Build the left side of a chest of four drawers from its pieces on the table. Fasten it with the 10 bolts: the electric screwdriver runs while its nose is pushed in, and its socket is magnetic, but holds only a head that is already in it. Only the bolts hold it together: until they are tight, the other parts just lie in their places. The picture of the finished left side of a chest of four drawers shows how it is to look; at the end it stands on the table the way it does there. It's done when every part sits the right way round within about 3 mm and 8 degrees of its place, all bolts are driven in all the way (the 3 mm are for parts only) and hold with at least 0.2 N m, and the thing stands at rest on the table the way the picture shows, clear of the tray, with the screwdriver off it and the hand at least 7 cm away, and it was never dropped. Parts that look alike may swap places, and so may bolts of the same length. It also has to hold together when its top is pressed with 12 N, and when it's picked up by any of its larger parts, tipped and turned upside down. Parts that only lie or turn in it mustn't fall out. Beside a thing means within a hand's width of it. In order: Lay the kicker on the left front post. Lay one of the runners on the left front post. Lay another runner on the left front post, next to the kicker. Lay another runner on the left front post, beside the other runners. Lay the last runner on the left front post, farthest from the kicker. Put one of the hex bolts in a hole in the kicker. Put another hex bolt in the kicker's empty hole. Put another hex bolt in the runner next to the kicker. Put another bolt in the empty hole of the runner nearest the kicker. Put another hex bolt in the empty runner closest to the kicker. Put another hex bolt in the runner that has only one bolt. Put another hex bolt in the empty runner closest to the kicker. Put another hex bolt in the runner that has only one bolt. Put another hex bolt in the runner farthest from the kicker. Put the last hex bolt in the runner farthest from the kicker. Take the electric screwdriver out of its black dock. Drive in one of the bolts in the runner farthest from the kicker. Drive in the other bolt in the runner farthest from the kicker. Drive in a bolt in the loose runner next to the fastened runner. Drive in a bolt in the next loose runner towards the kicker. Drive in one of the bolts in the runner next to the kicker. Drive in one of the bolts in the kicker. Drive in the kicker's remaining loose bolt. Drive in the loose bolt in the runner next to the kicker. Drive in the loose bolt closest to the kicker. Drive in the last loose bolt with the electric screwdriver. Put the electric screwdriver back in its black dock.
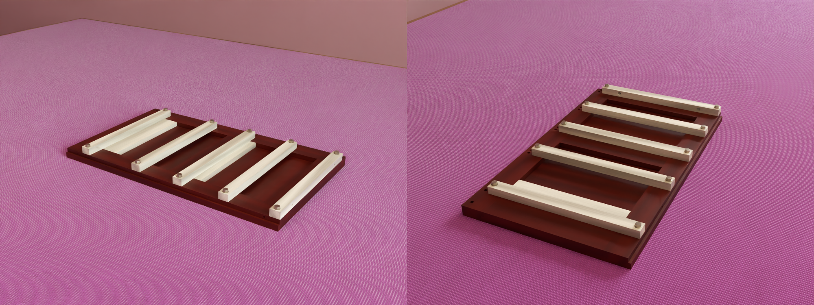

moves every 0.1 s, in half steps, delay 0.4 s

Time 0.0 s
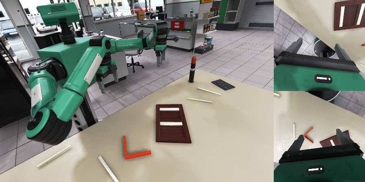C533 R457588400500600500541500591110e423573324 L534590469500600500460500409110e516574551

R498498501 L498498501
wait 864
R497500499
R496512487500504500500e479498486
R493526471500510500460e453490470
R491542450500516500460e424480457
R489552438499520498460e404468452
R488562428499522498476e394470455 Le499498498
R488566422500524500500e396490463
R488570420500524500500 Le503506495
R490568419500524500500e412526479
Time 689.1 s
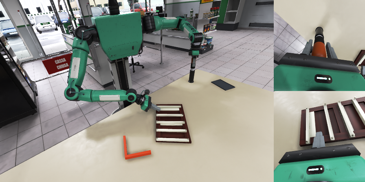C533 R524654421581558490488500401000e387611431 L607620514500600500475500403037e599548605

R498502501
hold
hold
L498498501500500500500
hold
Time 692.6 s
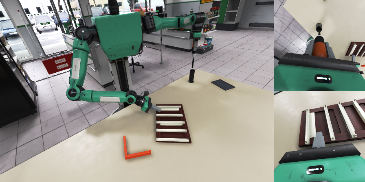C533 R524655421584553490488499401000e387615435 L604585512500600499477500403036e601548602

L424508423501492502500
L424508423499492503500e539448396
L424510423498492501500
L423510426498492501500e526448381
Re507512502 L420512424500492500500e517452371
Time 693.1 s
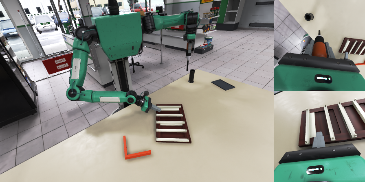C533 R524655421584553490489500401000e387615434 L587586495501600500484500401036e611539586

L422510424500492500500
R489546504 L424510423500490500500e495466370
R482542501e500502500 L422506424498490501500
R478542503 L419506427498492501500
L420508424498492501500
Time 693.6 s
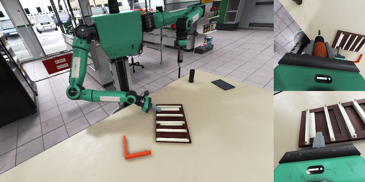C533 R525655421584553490489500401000e387613435 L566589475501600500491500400036e619526554

R478544503 L422514424498492501500
R478546503 L424514423498492501500
R478548503 L424516423498492501500e451498389
L424520425500492500500
L428526428498492501500
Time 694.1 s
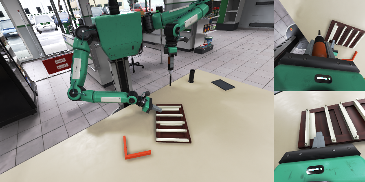C533 R526656421584553490489500401000e388615435 L544593453500600499500499400036e612518513

L436532436498492501500
L457544457498492501500e464522444
L481552481
L496548495498498501500
L501536497500498500500
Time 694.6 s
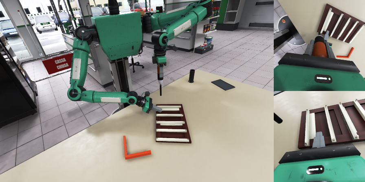C533 R526656421585552490489500401000e388615435 L524600435500600499507499400036e598520486

L499520498
hold
hold
hold
hold
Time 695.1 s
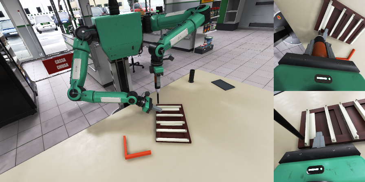C533 R526656421585552490489500401000e388615435 L522611433500600499510499401036e595526481

hold
hold
hold
hold
hold
hold
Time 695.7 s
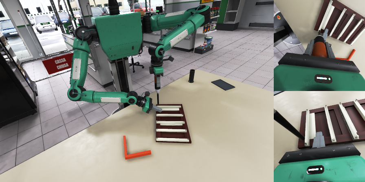C533 R526656421585552490489500401000e388615435 L522611433500600499510499401036e595526481

hold
hold
hold
hold
hold
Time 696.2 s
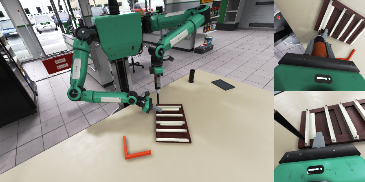C533 R526656421585552490489500401000e388615435 L522611433500600499510499401036e595526481

hold
hold
hold
hold
hold
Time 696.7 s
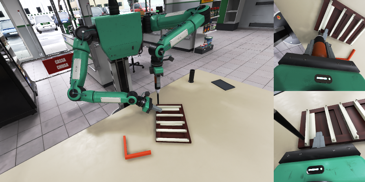C533 R526656421585552490489500401000e388615435 L522611433500600499510499401036e595526481

hold
hold
hold
hold
hold
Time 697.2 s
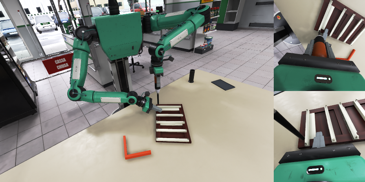C533 R526656421585552490489500401000e388615435 L522611433500600499510499401036e595526481

hold
hold
hold
hold
hold
hold
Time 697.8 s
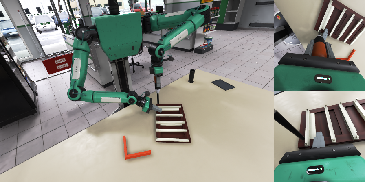C533 R526656421585552490489500401000e388615435 L522611433500600499510499401036e595526481

hold
hold
hold
L497498499
L494502500
L489504499
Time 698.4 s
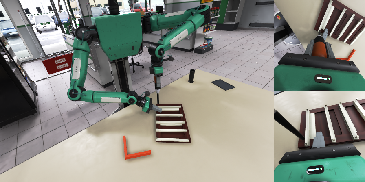C533 R526656421585552490489500401000e388615435 L522611433500600499510499401036e595526481

L487504500
L487504500
L490504501
L494504502
L498504501
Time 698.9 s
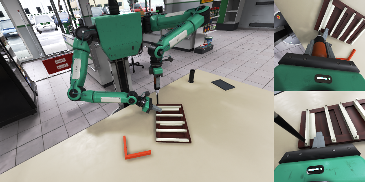C533 R526656421585552490489500401000e388615435 L521612433500600499510499401036e595526481

hold
L499500498
L499502498
hold
L497500499
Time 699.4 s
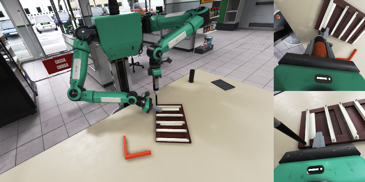C533 R526656421585552490489500401000e388615435 L520614433500600499510499401036e594528479

L497500499
hold
L500500500
Le499496498
Re501498502
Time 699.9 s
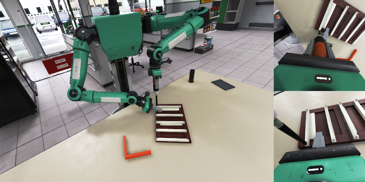C533 R526656421585552490489500401000e388615435 L520614433500600499510499401036e594528479

L499502498
hold
L499500498
hold
hold
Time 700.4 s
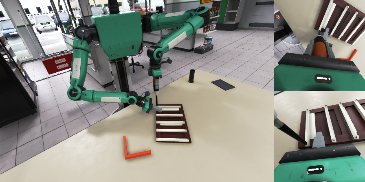C533 R526656421585552490489500401000e388615435 L520614433500600499510499401036e594528479

hold
hold
hold
hold
hold
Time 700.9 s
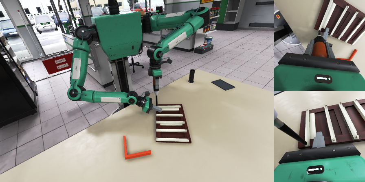C533 R526656421585552490489500401000e388615435 L520614433500600499510499401036e594528479

hold
hold
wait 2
L499504498
hold
L500504500
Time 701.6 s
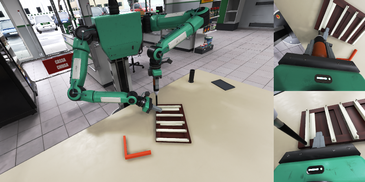C533 R526656421585552490489500401000e388615435 L520614433500600499510499401036e594528479

L498504501
L499506498
L499506498
hold
hold
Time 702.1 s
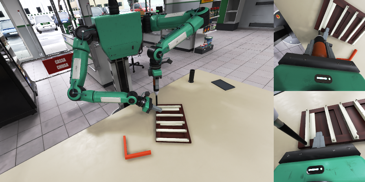C533 R526656421585552490489500401000e388615435 L520615433499600499510499401036e594528479

hold
L497504499
L497506499
hold
hold
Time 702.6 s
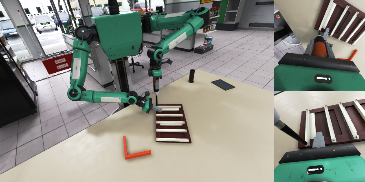C533 R526656421585552490489500401000e388615435 L520615433499600499510499401036e594529479

L500504500
L500506500
hold
hold
hold
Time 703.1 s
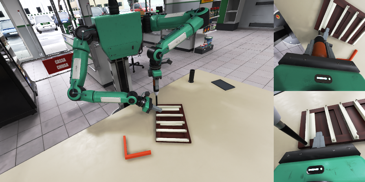C533 R526656421585552490489500401000e388615435 L520615433500600499510499401036e594529479

hold
L499506498
hold
hold
hold
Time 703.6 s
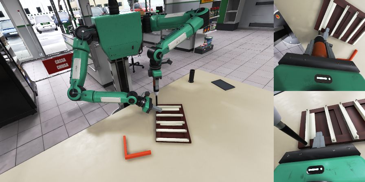C533 R526656421585552490489500401000e388615435 L520616433499600499510499401036e594529479

Le523658533
Re498502501
hold
hold
R477548501
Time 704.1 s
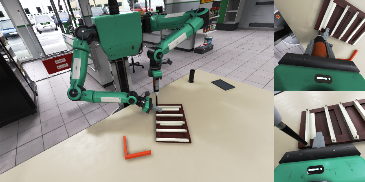C533 R526656421585552490489500401000e388615435 L520615432500600499510499400036e594529479

hold
hold
hold
hold
L500506500
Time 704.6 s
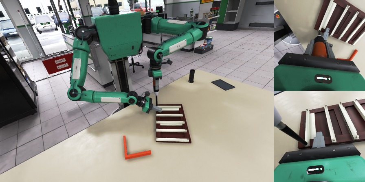C533 R526656421585552490489500401000e388615435 L520616433499600499510499401036e597548483

hold
hold
hold
L499506498
hold
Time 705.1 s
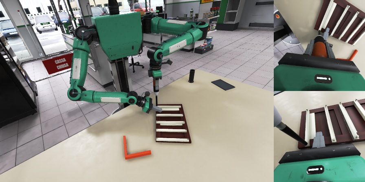C533 R526656421585552490489500401000e388615435 L520616433499600499510499401036e597548483

hold
L500506500
hold
hold
hold
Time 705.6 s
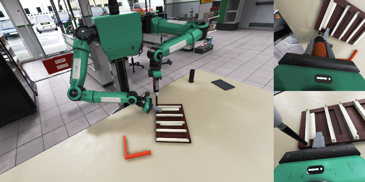C533 R526656421585552490489500401000e388615435 L520616433499600499510499401036e597548483

L499506498
hold
L500506500
L500506500
hold
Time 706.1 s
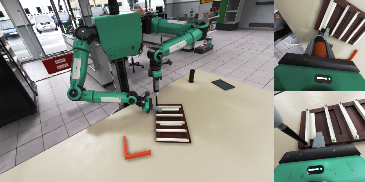C533 R526656421585552490489500401000e388615435 L520616433499600499510499401036e597548483

hold
L499506498
hold
L500506500
L500506500
